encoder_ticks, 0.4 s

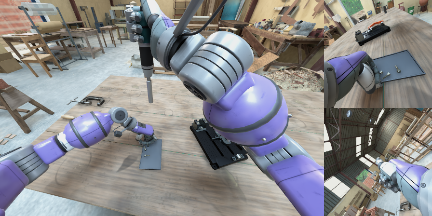R joints 89 12 -47 128 17 -54 130, 439 161 510, 1 99 14, 99 -3 14, 0, tips 54 100 78, 22 35 61, 5 32 59, -11 29 55. L joints 63 47 -48 96 86 -64 -35, 454 139 0, -19 -8 -98, -38 92 0, 0, tips 18 -38 104, 19 -55 106, 6 -43 72, -10 -40 64. Torso joints 390. Base. Head 10 42. Camera 182 15 516, 73 13 -67, 18 -98 0
3065,2186,1510,3502,2244,1438,3530,0,54,100,78,22,35,61,5,32,59,-11,29,55,2765,2579,1501,3139,3021,1320,1645,0,18,-38,104,19,-55,106,6,-43,72,-10,-40,64,390,0,0,2048,2164,2527

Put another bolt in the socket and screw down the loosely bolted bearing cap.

3068,2187,1510,3502,2247,1436,3529,0,54,100,78,22,38,60,5,36,56,-11,32,51,2764,2578,1500,3143,3018,1321,1649,0,18,-40,105,19,-54,107,6,-44,70,-10,-40,63,390,0,0,2048,2164,2527
